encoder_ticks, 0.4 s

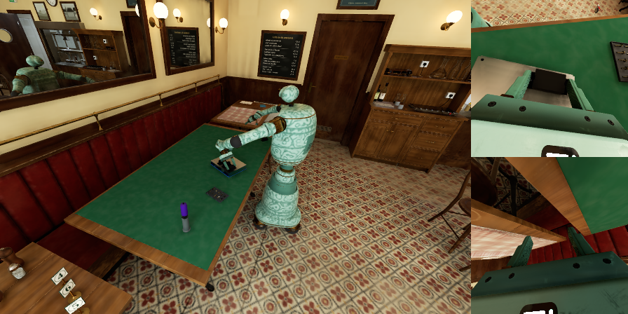R joints 86 35 -114 45 -109 24 31, 732 -415 107, 70 -8 -71, 12 99 0, 71. L joints 69 58 -93 82 139 -132 64, 322 423 66, -70 12 -71, 18 98 0, 71. Torso joints 330. Base. Camera -512 1516 996, 50 -69 -52, -79 -61 4
3025,2451,746,2555,811,2316,2404,71,2833,2704,985,2982,3630,547,2779,71,330,0,0,2048

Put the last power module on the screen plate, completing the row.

3025,2451,747,2555,812,2316,2403,71,2848,2709,979,2992,3645,535,2792,71,330,0,0,2048
